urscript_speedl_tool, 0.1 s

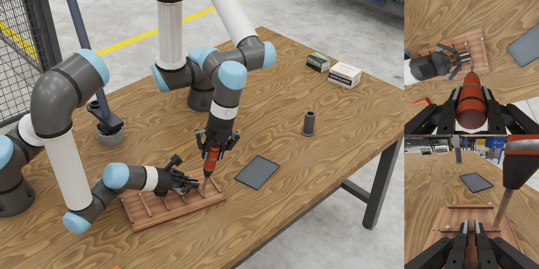R -62 1098 1111, 79 49 37, 42 0 -91, 10. L 8 946 1082, -21 98 -6, 96 22 17, 37. Camera 1140, -2 63 78, 100 2 0

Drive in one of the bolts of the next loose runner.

speedl(in_tool([0.000, 0.001, 0.000, 0.00, 0.00, 0.00]), a=5) # right
rq_move(223) # right
speedl(in_tool([-0.001, -0.015, -0.002, 0.00, 0.00, 0.00]), a=5) # left
rq_move(255) # left
